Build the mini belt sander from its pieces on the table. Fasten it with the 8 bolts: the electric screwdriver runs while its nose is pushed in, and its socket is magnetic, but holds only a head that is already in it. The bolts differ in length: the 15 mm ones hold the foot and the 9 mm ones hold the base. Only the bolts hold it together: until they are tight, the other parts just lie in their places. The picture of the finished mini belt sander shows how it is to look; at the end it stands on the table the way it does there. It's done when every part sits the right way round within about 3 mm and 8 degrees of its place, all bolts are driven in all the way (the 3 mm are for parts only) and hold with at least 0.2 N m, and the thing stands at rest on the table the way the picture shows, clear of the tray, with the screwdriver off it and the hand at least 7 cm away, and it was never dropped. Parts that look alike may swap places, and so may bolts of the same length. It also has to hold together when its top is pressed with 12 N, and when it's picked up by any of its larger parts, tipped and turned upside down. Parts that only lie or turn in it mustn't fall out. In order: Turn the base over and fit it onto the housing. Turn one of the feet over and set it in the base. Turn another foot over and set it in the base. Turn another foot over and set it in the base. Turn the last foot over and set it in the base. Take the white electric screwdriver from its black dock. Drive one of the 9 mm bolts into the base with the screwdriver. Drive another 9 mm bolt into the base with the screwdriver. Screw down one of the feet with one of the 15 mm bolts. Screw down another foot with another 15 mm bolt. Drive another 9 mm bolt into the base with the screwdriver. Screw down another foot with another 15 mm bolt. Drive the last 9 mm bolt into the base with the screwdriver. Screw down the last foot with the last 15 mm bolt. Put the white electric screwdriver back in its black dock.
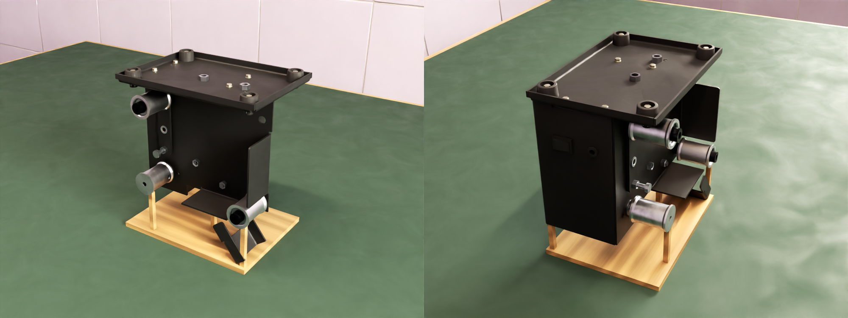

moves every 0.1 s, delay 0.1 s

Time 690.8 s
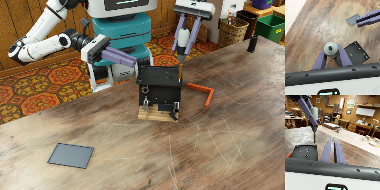C538 R498622450591515461460501408012e375643504 L538615457470582451414500552037e600588546

hold
hold
hold
hold
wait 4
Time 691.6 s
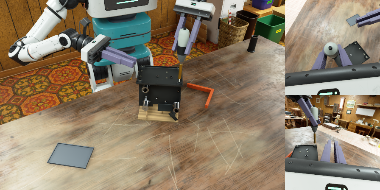C538 R498622450591515461460501408012e375643504 L538615457470582451414500552037e600588546

hold
hold
hold
hold
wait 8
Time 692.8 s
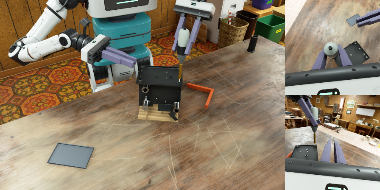C538 R498622450591515461460501408012e375643504 L538615457470582451414500552037e600588546

hold
hold
hold
hold
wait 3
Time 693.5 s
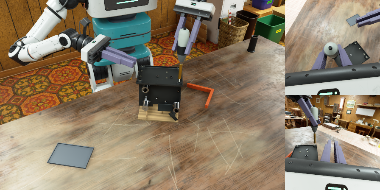C538 R498622450591515461460501408012e375643504 L538615457470582451414500552037e600588546

hold
hold
hold
hold
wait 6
